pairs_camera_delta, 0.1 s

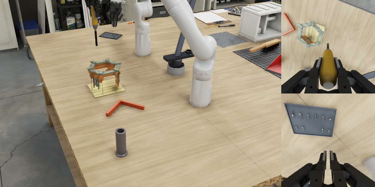R -184 -494 2217, -9 96 26, 95 16 -26, 8. L -231 -403 1566, 0 86 52, -67 -39 64, 30. Camera 827, 0 -86 -51

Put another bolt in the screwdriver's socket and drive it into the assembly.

R: position x=-11 y=+21 z=+29 rotation rx=+1.3 ry=+6.7 rz=+3.1 grip=+1 | L: position x=+0 y=+0 z=+0 rotation rx=+0.0 ry=+0.0 rz=+0.0 grip=-30
